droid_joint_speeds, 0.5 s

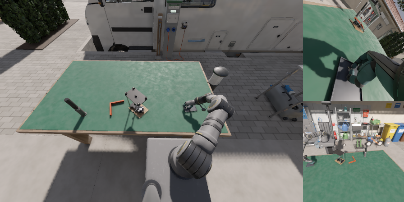R joints 41 79 16 58 25 63 -127, 500 -151 4, 1 7 -100, 25 97 7, 0, tips 15 30 90, 15 49 92, 5 37 63. Torso joints 597. Base. Head 1 55. Camera 12 159 799, 57 1 -82, 2 -100 0

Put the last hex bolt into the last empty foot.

[0.00, 0.03, 0.00, -0.03, 0.00, 0.00, 0.00, 1.00, 0.001, 0.011, -0.001, 0.002, -0.011, -0.001, 0.000, 0.000, 0.000, 0.000, 0.000, 0.000, 0.000, 0.00, 0.00]
